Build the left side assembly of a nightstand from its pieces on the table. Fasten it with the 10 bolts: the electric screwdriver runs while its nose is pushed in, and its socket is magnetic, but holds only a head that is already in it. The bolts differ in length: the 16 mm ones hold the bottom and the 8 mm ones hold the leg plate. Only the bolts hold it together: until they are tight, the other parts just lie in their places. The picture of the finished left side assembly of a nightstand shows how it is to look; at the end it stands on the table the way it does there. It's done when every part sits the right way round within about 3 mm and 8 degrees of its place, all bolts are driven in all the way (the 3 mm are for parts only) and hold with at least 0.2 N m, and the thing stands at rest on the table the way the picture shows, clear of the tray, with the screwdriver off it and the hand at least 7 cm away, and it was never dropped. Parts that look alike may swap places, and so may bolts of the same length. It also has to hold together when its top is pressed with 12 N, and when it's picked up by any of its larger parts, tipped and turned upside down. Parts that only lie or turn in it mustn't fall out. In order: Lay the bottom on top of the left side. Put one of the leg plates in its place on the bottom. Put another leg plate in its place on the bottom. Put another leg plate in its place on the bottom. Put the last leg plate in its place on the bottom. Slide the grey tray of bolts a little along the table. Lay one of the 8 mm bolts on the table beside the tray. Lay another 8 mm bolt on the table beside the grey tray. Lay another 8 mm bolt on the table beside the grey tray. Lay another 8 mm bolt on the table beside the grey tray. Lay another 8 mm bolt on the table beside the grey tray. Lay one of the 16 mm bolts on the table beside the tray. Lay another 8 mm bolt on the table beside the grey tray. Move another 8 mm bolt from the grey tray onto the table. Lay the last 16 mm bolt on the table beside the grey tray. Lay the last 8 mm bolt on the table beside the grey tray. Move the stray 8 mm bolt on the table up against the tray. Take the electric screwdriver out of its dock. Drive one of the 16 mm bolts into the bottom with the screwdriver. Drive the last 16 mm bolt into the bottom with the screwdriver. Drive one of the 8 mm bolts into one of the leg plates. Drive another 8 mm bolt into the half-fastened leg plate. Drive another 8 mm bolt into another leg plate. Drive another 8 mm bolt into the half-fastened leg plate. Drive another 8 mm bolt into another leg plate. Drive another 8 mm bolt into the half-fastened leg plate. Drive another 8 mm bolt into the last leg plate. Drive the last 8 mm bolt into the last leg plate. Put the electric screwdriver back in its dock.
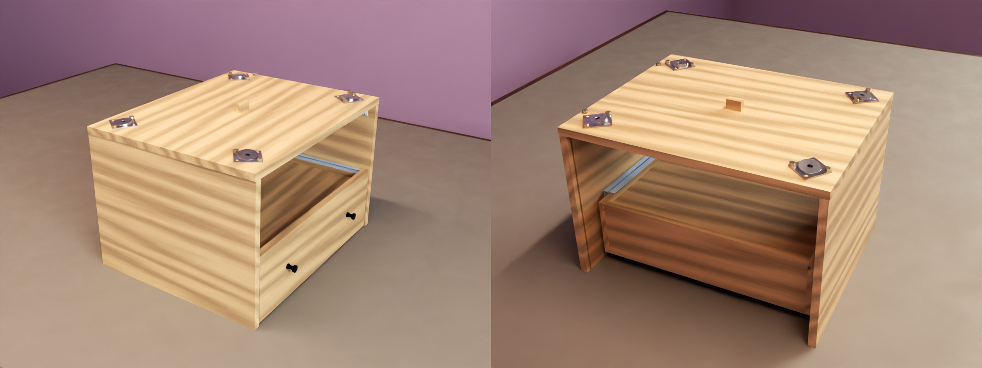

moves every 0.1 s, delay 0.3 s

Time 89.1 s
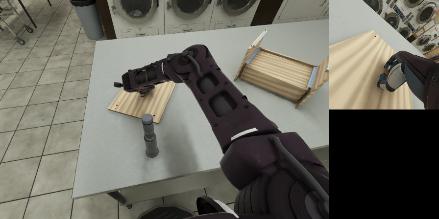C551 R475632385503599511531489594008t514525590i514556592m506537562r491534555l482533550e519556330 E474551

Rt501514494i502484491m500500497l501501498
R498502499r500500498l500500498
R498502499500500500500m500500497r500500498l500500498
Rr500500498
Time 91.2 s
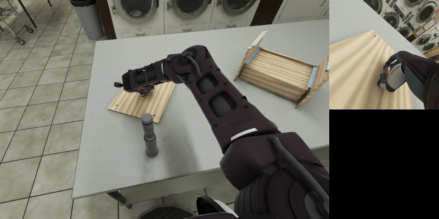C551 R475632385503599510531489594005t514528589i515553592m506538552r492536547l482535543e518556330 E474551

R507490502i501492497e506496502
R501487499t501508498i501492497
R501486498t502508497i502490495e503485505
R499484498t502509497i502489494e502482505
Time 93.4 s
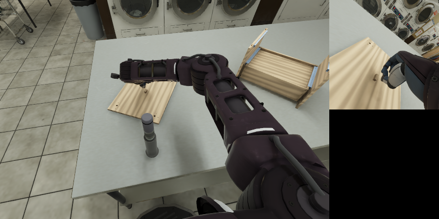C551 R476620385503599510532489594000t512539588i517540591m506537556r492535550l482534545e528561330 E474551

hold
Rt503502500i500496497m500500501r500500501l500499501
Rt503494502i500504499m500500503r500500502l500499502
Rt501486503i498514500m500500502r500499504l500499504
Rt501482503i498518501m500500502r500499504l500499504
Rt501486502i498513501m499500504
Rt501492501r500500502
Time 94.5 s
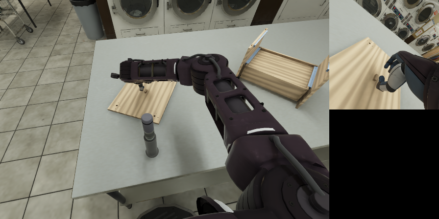C551 R476621385503599510532489594014t514520591i514559592m505537562r492534555l483533550e528561330 E474551

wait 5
R499497499
R499493499e499492501
R499491499
R500491499e500489501
R500493499
hold
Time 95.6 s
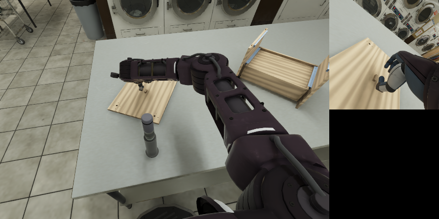C551 R476620385503599510532489594015t514520590i514559592m505537563r492534556l483533550e528560330 E474551

hold
R500499499
hold
hold
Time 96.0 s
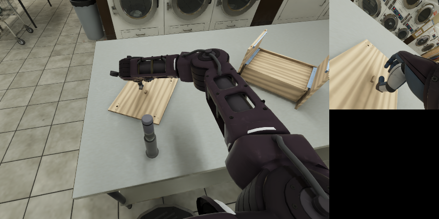C551 R475618385503599510532489594015t514520590i514559592m505537563r492534556l483533550e528558331 E474551

R500501498
R505510498e503500500
R509519497e504500501
R507519498e500500500
R502515499e495499499
R499507500
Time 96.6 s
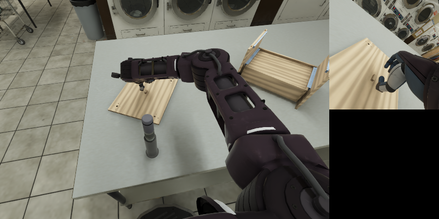C551 R477621385503599510532489594015t514520590i514559592m505537563r492534556l483533550e528558331 E474551

hold
R500500499
hold
hold
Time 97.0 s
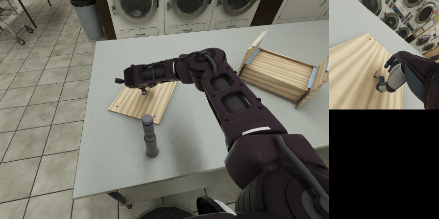C551 R478627385503599510532489594015t514520590i514559592m505537563r492534556l483533550e527558331 E474551

hold
R500499499
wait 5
R499500499
R496502499
R493505499
R493507499
R496508499
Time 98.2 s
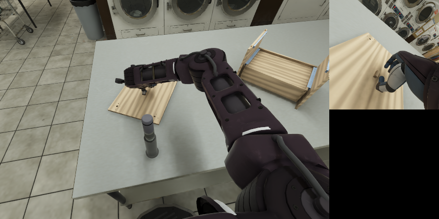C551 R478627385503599510532489594015t514520590i514559592m505537563r492534556l483533550e527558331 E474551

R499508499
R500507499
hold
hold
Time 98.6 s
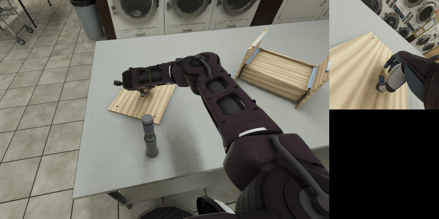C551 R476630385503599510532489594015t514520590i514559592m505537563r492534556l483533550e524560330 E474551

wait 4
R500500499
R500501499
R499502499
R499503498500499500500
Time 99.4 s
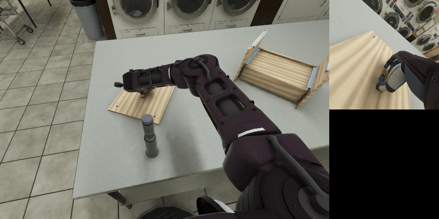C551 R476632385503599510532489594015t514520590i514559592m505537563r492534556l483533550e524562330 E474551

R499503498
R500499499500500500500
Rt500499501
hold
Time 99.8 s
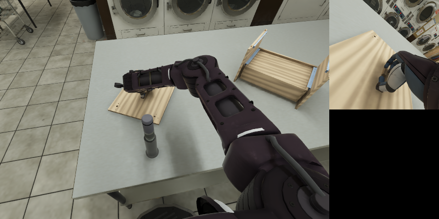C551 R476632385503599510531489594015t514520590i514559592m505537563r492534556l483533550e523562330 E474551

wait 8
R500500498
R500501498501500499500
R500502498t501505500i501495500
hold
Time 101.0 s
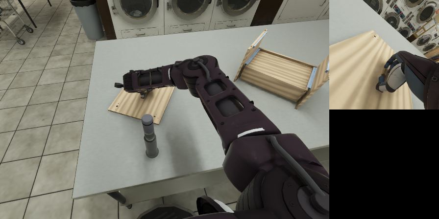C551 R476632385503599510531490594015t514520590i514559592m505537563r492534556l483533550e523562330 E474551

Ri500495500
Ri500500499
hold
R500502499t500502501
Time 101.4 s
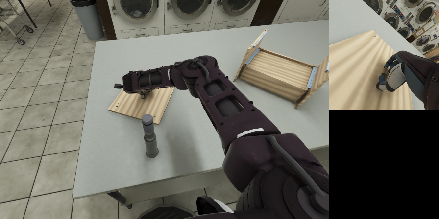C551 R476633385503599511531489594011t514523590i515556592m505537563r492534556l483533550e523562330 E474551

Rt500502501
Rt500502501
Rt500502500
R500503500
Rt500502501
Rt500498501
R500502500500500500500t501502499i501495498m500500499r500500499l500500499
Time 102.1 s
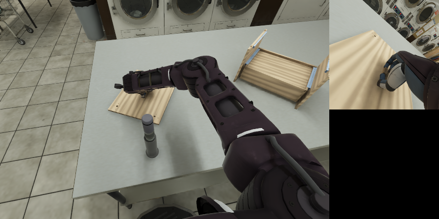C551 R476633385503599511531489594007t515527590i515557591m505537563r492534556l483533550e523563330 E474551

Rt501508496i502489495m500500497r500500497l500500498
Rt502514493i503485492
Rt502513494i502486493m500500497r500500497l500500498
Rt502514494m500500497l501500498
Ri502485493r500500498
Rm500500497r500500498l500500498
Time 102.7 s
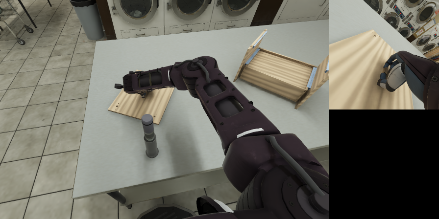C551 R476633385503599511531489594005t515528589i516554591m505537560r492534553l483533548e523563330 E474551

Rr500500498l500500498
Rm500500498r500500498
Rt502512495i498494498m500500498r500501498l500501499e516553487
Ri499495499m500500498l500501499
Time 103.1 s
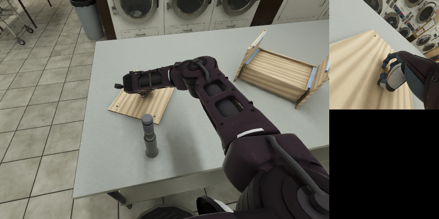C551 R476633384503599510531489594001t515530588i520550590m505537556r492534550l483533546e523563330 E474551

R509498503t502509496i500494498m500501498r500501499
R506495502t502510494i501491496r499501499l500501499
R502492499t503511494e503492502
R501489499i501492497l500501499
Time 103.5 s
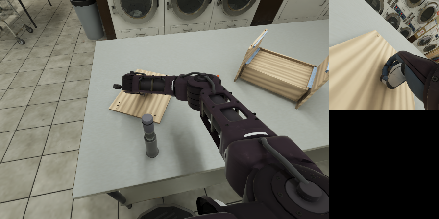C551 R475633384503599510531490595000t514538587i517542587m505537554r492535548l483533544e526574327 E474551

R501486499t503506499i500497501r500501499e503486505
R500483499t501494506i498506507m500499503r500500502l500500502
R499504499m500499505r500499504l500499504e499506498
Rm500499506r500498506l500499505
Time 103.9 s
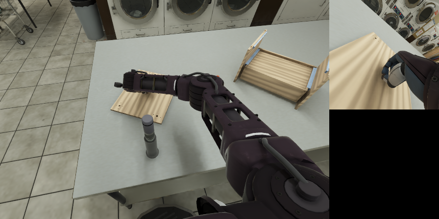C551 R476631384503599511531489594000t513543585i518536585m505538553r491536547l482535543e528574327 E474551

Rm500500505r500499505l500499504
Rm500500504
R500499499t503496502m500500503r500500502l500500502
Rl500500501
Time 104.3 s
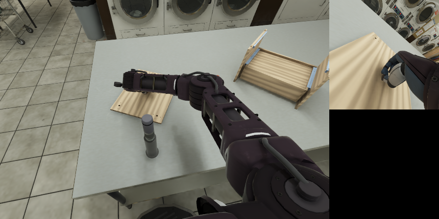C551 R476631384503599511531489594000t512541588i517538590m505536558r491534552l482533547e528574327 E474551

hold
R499497499
R499494500e500493502
R499488500e501486504
R499484500e502482505
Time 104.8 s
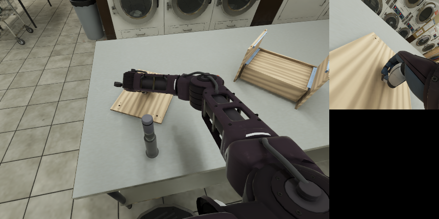C551 R476631384503599511531489594000t512541588i517538589m505536562r491534555l482533550e528574327 E474551

R500481500e503481505
R501482500e503482504
R501489499
R500496499
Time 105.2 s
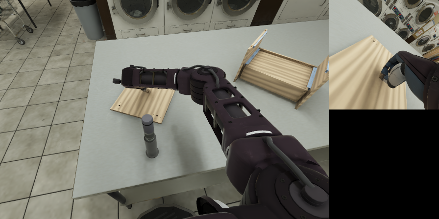C551 R476626385503599511531489594000t512541588i517538589m505536562r491534555l482533550e528569329 E474551

hold
hold
hold
hold
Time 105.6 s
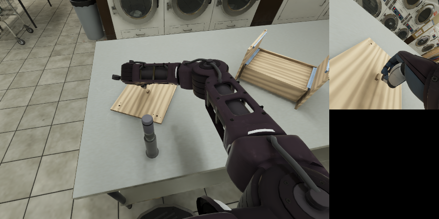C551 R476622385503599511531489594000t512541588i517538589m505536562r491534555l482533550e529564330 E474551

Rt503495503i499506502
Rt502488504i498512503
Rt501482503i498518502
Rt500479503
Ri497518504
Rt501481504i497519504
Rt500480505
hold
Rt501480505
hold
Rt500480505
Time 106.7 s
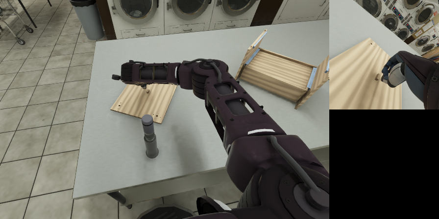C551 R476622385503599511531489594000t512540586i517539588m505536562r491534555l482533550e528565330 E474551

Rt501479505
hold
Rt500480505
Rt501479505
hold
Rt500480505
Rt501479505
hold
Rt500480505i497519504
Rt501479505
hold
Rt500479505
Rt501479505
hold
Rt500480505
Rt501479505
hold
Rt500479505
Rt501479505
hold
Rt500480505
Rt501479505
hold
Rt500479505
Rt501479505
hold
Rt500480505
Rt501479505
hold
Rt500479505
Rt501479505
hold
Rt500480505
Rt501479505
hold
Rt500479505
Rt501479505
hold
Rt500480505
Rt501479505
hold
Rt500479505
Rt501479505
hold
Rt500480505
Rt502479505
R499496499t501479505
R499493499t500479505e501492502
R499491499t501479505
R500491499e501489501
R500493498t500480505
Rt502479505
R499500499t501479505
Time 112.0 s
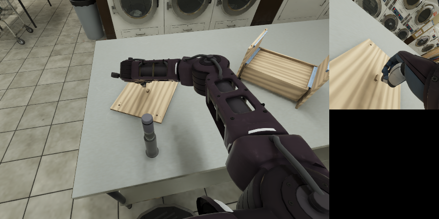C551 R476619385503599511531489594000t512540586i517539588m505536562r491534555l482533550e529561330 E474551

Rt500479505
Rt502479505
Rt501479505
R501502498t500480505
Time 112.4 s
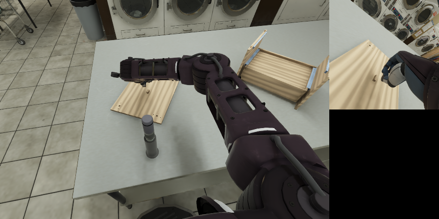C551 R476619385503599511531489594000t512540586i517539588m505536562r491534555l482533550e528561330 E474551

R506510496t502479505e506499501
R510517495500500501500t501479505e507499501
R507517496t500480505
R501513498t502479505e497501499
Rt501479505
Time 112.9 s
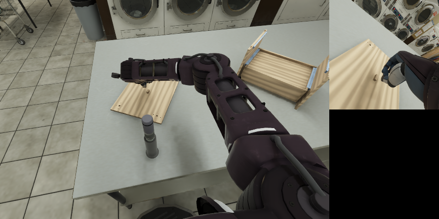C551 R477620385503599511531489594000t512540586i517539588m505536562r491534555l482533550e529560331 E474551

R499501499t500479505
Rt502479505
Rt501479505
Rt500480505
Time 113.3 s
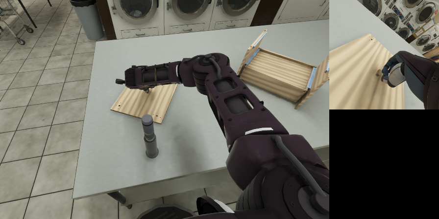C551 R478627384502599511531489594000t512540586i517539588m505536562r491534555l482533550e529561330 E474551

Rt502479505
Rt501479505
Rt500480505
Rt502479505
Rt501479505
Rt500479505
Rt502479505
Rt501479505
Rt500480505
Rt502479505
Rt501479505
Rt500480505
Rt502479505
Rt501479505
Rt500480505
Rt502479505
Rt501479505
Rt500479505
Rt502479505
Rt501479505
Rt500480505
Rt502479505
Rt501479505
Rt500480505
R499498499t502479505
R499494499t501479505
R499489499t500480505e500490501
R500487499t502479505
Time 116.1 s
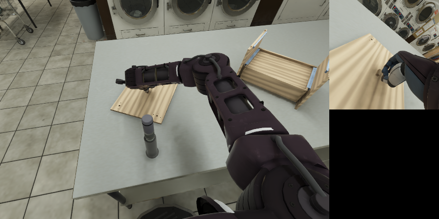C551 R479627384502599511531489594000t512540586i517539588m505536562r491534555l482533550e529561330 E474551

R500488499t501479505e500488502
R500493499t500480505
Rt502479505
Rt501479505
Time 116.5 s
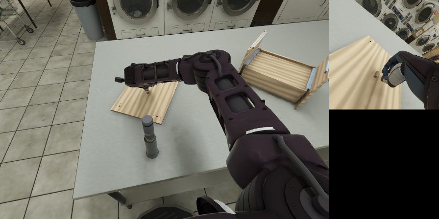C551 R478624384502599511531489594000t512540586i517539588m505536562r491534555l482533550e529559331 E474551

Rt500480505
Rt502479505
Rt501481505i497517504
Rt500476504i497521504
Rt500468508i496530508
Rt501466515i495539517
Rt501455518i495550516
Rt503456513i497546511
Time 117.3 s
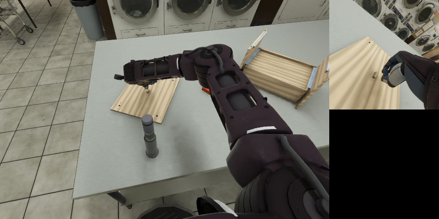C551 R479621384502599511531489594000t512540586i517539588m505536562r491534555l482533550e529556331 E474551

Rt501477501
Rt500490498
hold
hold
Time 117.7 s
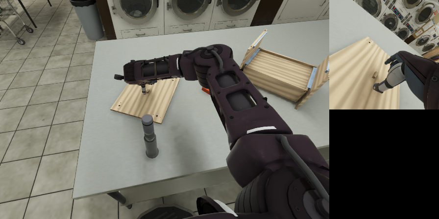C551 R479621384502599511531489594049t513499605i512586605m505536562r491534555l482533550e529556331 E474551

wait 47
Rt500507501i499492500
Rt500510498i499484493
Rt500512494i500484489
Rt500512488i501489488
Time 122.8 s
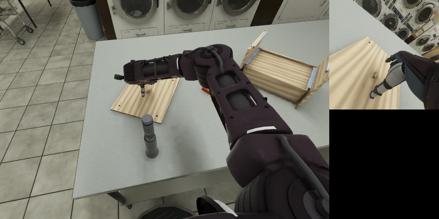C551 R479621384502599511531489594060t513490603i513589604m505536562r491534555l482533550e529556331 E474551

Rt500512489i501491494
Rt501512493i501490498
Rt501510497i501495500
Ri501495500
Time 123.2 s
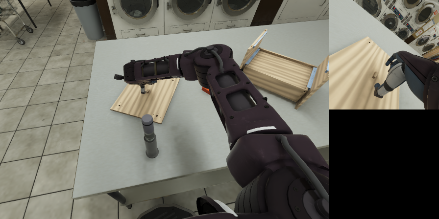C551 R479621384502599511531489594033t513506596i513569593m505536562r491534555l482533550e529556331 E474551

Rt500503499
hold
Rt500501500
Rt500498500i500499499
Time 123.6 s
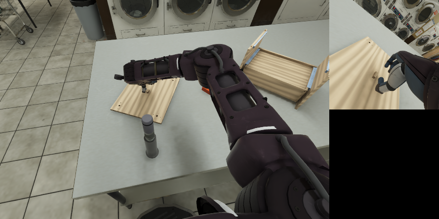C551 R479621384502599511531489594018t514518591i514560592m505536562r491534555l482533550e529556331 E474551

Rt500502499i500496498m500500499
Rt500501500i499500500m500500501
Rm500500501
hold
Ri500501500
hold
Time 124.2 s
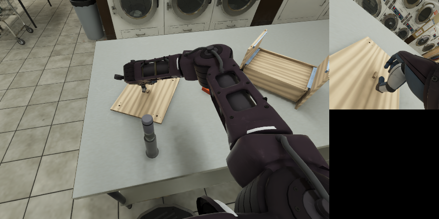C551 R479621384502599511531489594015t514519590i514558591m505536562r491534555l482533550e529556331 E474551

hold
R499500499
R500503499
R500507498e497499500
R500508498
R500507499
R500508499e496502499
